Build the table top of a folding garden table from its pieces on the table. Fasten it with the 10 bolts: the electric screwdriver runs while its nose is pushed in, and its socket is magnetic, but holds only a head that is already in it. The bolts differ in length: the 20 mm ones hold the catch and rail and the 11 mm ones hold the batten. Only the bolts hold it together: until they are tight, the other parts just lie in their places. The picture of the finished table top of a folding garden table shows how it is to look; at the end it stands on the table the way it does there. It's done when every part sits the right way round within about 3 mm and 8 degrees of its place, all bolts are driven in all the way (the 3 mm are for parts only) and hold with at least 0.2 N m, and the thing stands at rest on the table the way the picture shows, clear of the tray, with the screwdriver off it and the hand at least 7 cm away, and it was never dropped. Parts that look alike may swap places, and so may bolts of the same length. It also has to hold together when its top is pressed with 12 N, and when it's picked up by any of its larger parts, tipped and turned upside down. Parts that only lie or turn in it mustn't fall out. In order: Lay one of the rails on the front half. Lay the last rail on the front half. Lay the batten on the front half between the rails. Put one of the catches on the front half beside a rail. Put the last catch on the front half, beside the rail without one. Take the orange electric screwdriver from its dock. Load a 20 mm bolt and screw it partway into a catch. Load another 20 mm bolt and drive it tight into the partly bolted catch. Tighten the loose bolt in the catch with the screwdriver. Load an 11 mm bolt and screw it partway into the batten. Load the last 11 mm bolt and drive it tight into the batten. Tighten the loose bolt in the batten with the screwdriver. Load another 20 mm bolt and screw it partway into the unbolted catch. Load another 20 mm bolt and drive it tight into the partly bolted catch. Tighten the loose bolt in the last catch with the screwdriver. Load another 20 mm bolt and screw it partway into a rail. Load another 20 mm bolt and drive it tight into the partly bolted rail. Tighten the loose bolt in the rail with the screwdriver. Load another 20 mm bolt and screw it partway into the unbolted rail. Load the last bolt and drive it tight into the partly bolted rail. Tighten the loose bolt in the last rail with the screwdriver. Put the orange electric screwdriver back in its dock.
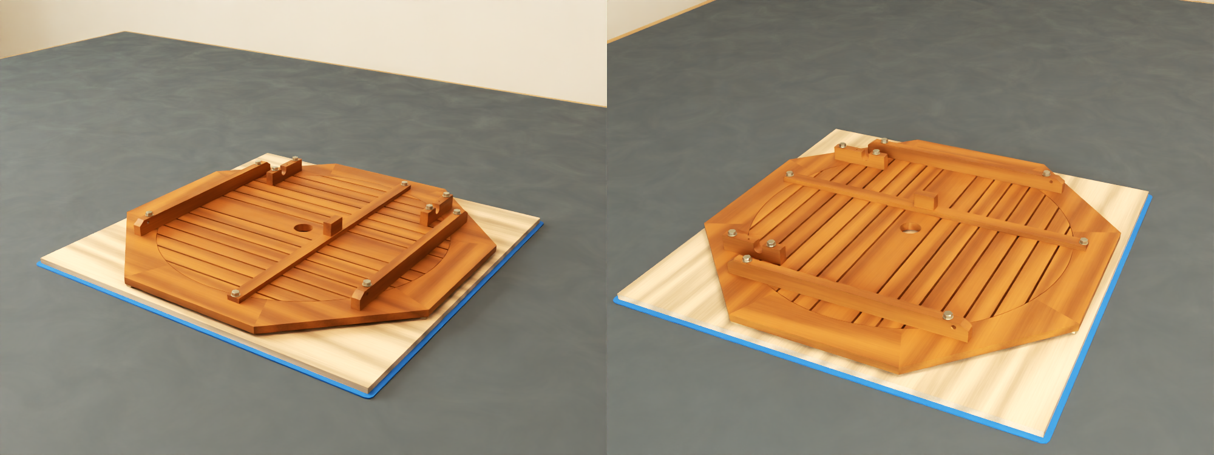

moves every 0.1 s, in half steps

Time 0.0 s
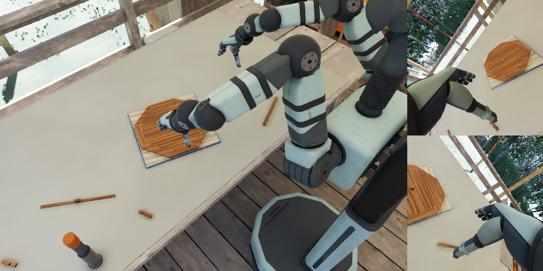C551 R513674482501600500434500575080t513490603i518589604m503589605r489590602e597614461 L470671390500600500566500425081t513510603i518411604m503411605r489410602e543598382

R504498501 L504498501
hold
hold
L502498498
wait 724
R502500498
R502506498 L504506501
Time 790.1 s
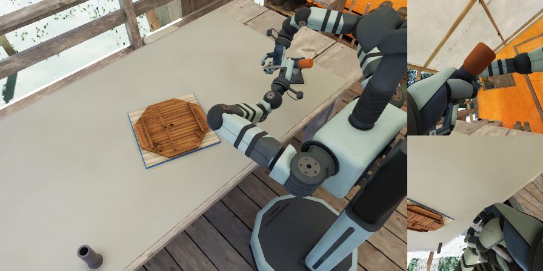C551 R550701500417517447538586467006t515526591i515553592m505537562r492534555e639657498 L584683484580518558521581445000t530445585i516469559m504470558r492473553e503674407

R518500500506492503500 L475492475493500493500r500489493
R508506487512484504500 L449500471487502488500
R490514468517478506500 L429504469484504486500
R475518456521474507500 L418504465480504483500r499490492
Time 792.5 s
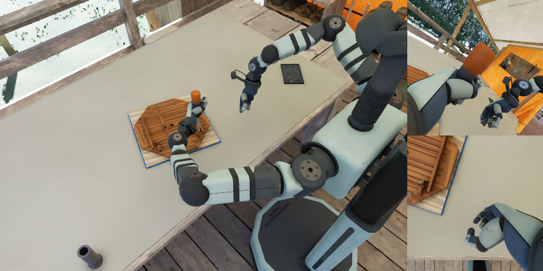C551 R526723457477557421497581559006t515526591i515553592m505537562r492534555e603646483 L494699448590495544544500410000t530445585i517469558m504470558r492473553e485674346

hold
Lr499490492
hold
Lm501491488
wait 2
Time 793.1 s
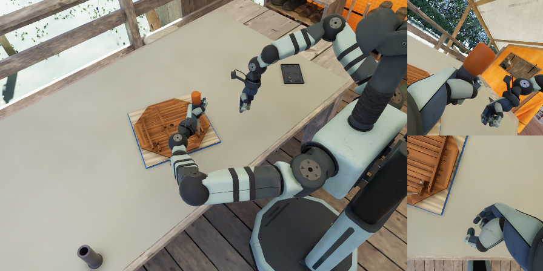C551 R526723457477557421497581559006t515526591i515553592m505537562r492534555e603646483 L494699448590495544544500410000t530445585i517469558m505470558r492473553e485675346

hold
Lm500491489
Li501493488
hold
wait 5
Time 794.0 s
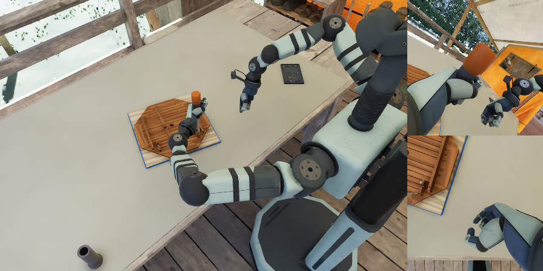C551 R526723457477557421497581559006t515526591i515553592m505537562r492534555e603646483 L494699448590495544544500410000t530445585i516469558m505470558r492473553e485675346

Lr499489493
hold
hold
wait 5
Lr499490492
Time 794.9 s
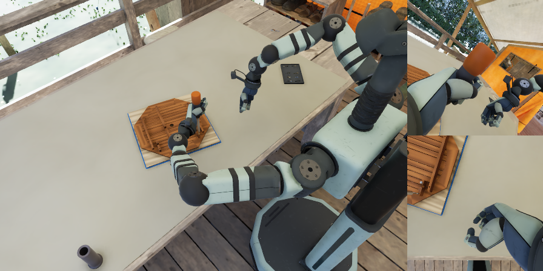C551 R526723457477557421497581559006t515526591i515553592m505537562r492534555e603646483 L494699448590495544544500410000t530445585i516469558m505470558r492472553e485675346

hold
hold
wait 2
Lr500490492
hold
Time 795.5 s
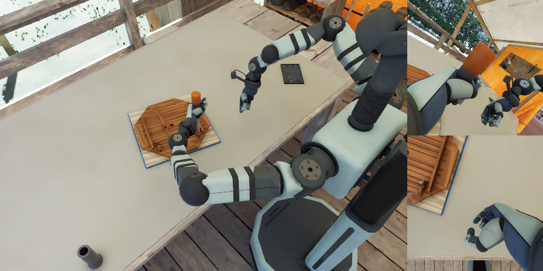C551 R526723457477557421497581559006t515526591i515553592m505537562r492534555e603646483 L494699448590495544544500410000t530445585i516469558m505470558r492473553e485675346

hold
Lm500491490
hold
L502498500i502493488
hold
L502500500r499490492
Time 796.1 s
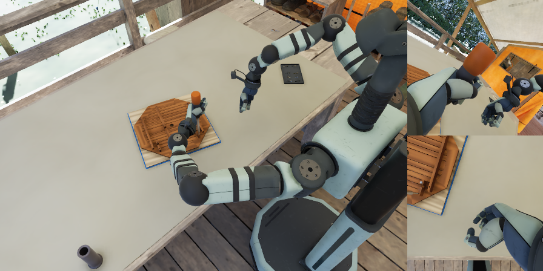C551 R526723457477557421497581559006t515526591i515553592m505537562r492534555e603646483 L494700448590495544544500410000t530445585i517469559m505470558r493473553e485675346

L502502498
L502502498
hold
L502498500m500491489
hold
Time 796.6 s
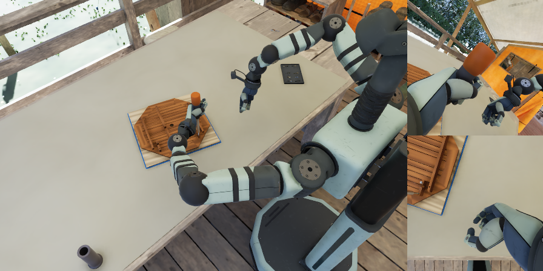C551 R526723457477557421497581559006t515526591i515553592m505537562r492534555e603646483 L494700448590495544544500410000t530445585i517469558m505470558r492473553e485675347

hold
hold
L504498499
hold
hold
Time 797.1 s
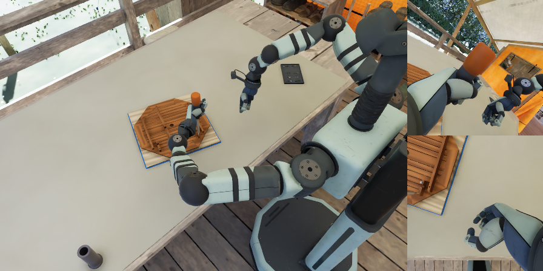C551 R526723457477557421497581559006t515526591i515553592m505537562r492534555e603646483 L494701448590495544544500410000t530445585i517469558m504470558r492473553e485675347

hold
L502500498
hold
L504500501
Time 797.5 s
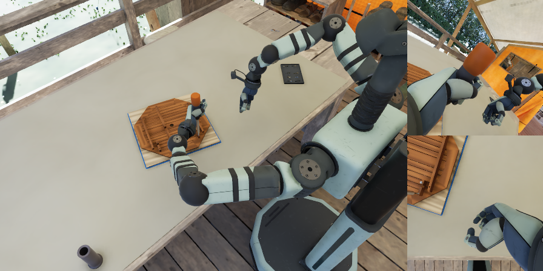C551 R526723457477557421497581559006t515526591i515553592m505537562r492534555e603646483 L493701448590495544544500410000t530445585i517469558m504470558r492473553e485675347

hold
hold
hold
hold
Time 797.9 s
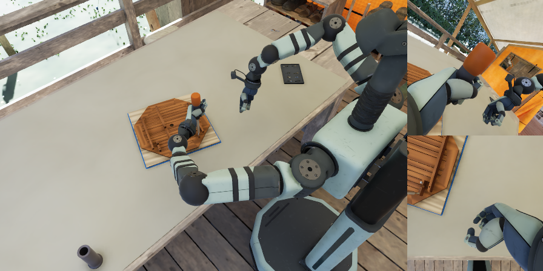C551 R526723457477557421497581559006t515526591i515553592m505537562r492534555e603646483 L494701448590495544544500410000t530445585i517469558m504470558r492473553e485675347

hold
hold
hold
Li501493488
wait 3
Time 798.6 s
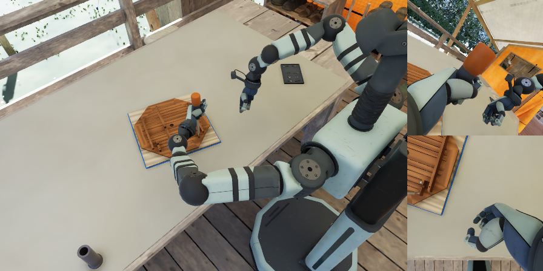C551 R526723457477557421497581559006t515526591i515553592m505537562r492534555e603646483 L494701448590495544544500410000t530445585i517469558m504470558r492473553e485675347

hold
Lr499490492
hold
hold
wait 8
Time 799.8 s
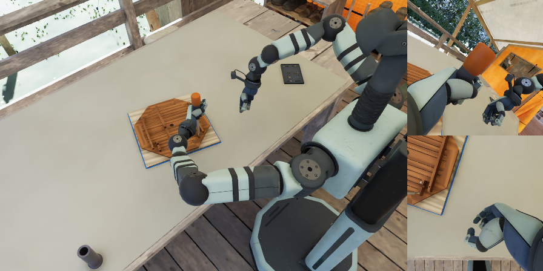C551 R526723457477557421497581559006t515526591i515553592m505537562r492534555e603646483 L494701448590495544544500410000t530445585i516469558m505470558r492473553e485675347

Lm501491489
hold
hold
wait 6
Lm500491489
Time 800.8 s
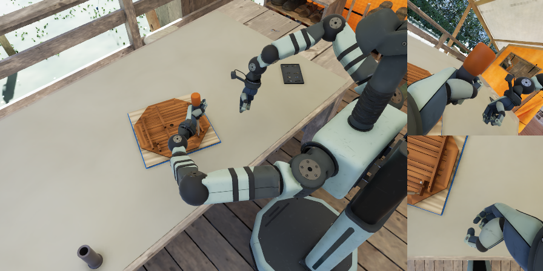C551 R526723457477557421497581559006t515526591i515553592m505537562r492534555e603646483 L494701448590495544544500410000t530445585i517469558m505470558r492473553e485675347

L504500499
L504502499
L504504499
L504506499i502493488r499490491
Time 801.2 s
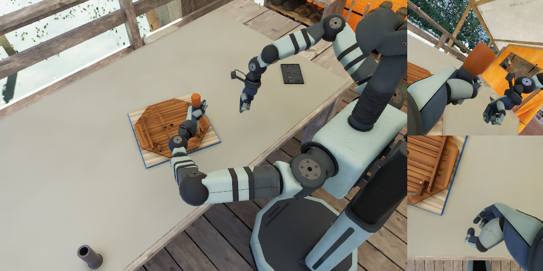C551 R526723457477557421497581559006t515526591i515553592m505537562r492534555e603646483 L494702448590495544544501410000t530445585i517469558m505470558r492473553e484676347

L504506499
L504504501
L504502501
hold
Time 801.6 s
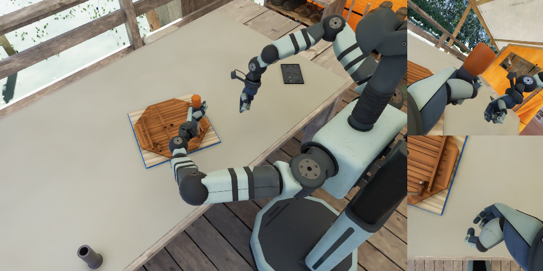C551 R526723457477557421497581559006t515526591i515553592m505537562r492534555e603646483 L494704448590495544544500410000t530445585i517469558m505470558r492473552e484677348

Lr499490492
L502498500
hold
Lm500491488
L504500501
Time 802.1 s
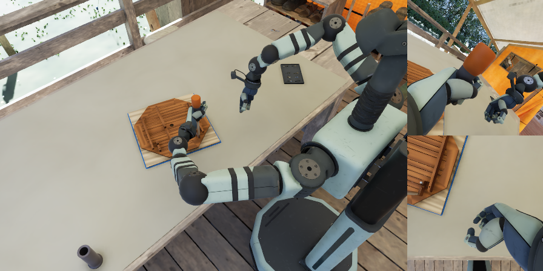C551 R526723457477557421497581559006t515526591i515553592m505537562r492534555e603646483 L494704448590495544544500410000t530445585i517469558m505470558r492473552e484677348

hold
L504498499
L502496498
Lm500491489
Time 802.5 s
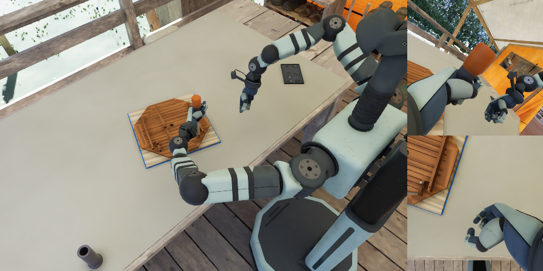C551 R526723457477557421497581559006t515526591i515553592m505537562r492534555e603646483 L494704448590495544544500410000t530445585i517469558m505470558r492473552e484677348

hold
hold
hold
hold
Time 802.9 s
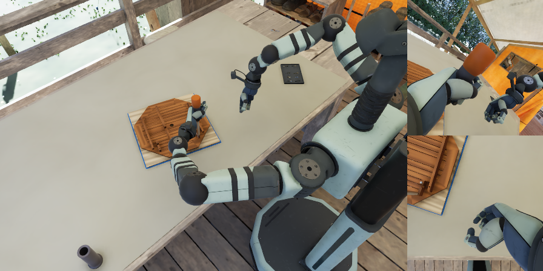C551 R526723457477557421497581559006t515526591i515553592m505537562r492534555e603646483 L494704448590495544544500410000t530445585i517469558m504470558r492473552e484677348

L504498501r500489493
hold
hold
hold
hold
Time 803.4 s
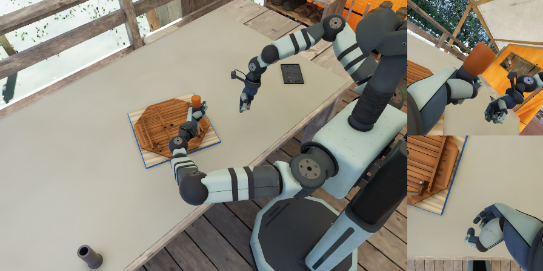C551 R526723457477557421497581559006t515526591i515553592m505537562r492534555e603646483 L494704448590495544544500410000t530445585i517469558m504470558r492473553e484677348

hold
Lr499490492
Li501492488
hold
hold
hold
Lm500491490
hold
Lr499490492
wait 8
Lm501491489
hold
hold
hold
hold
Lm500491489
Li502493488
hold
hold
hold
hold
hold
hold
L502498498
L502500498
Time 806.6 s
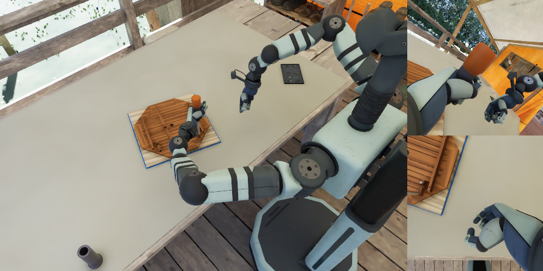C551 R526723457477557421497581559006t515526591i515553592m505537562r492534555e603646483 L494704448590495544544500410000t530445585i517469558m505470558r492473553e484677348

hold
L504500501
hold
L504500499
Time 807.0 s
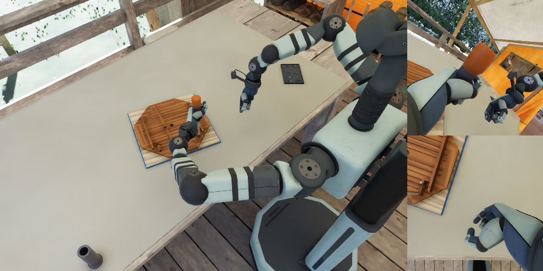C551 R526723457477557421497581559006t515526591i515553592m505537562r492534555e603646483 L494704448590495544544501410000t530445585i517469558m505470558r492473553e484677348

L504500499
hold
L504498499
hold
Lm500491489
L502496500
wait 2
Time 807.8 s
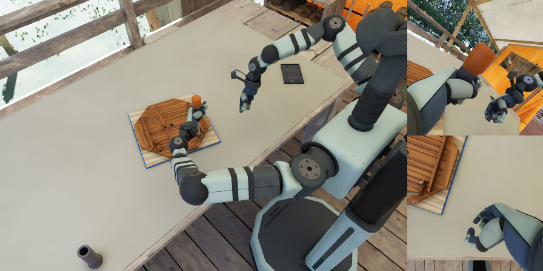C551 R526723457477557421497581559006t515526591i515553592m505537562r492534555e603646483 L494704448590495544544500410000t530445585i517469558m505470558r492473553e484677348

L502498500
hold
hold
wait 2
Lt498496498e498490518
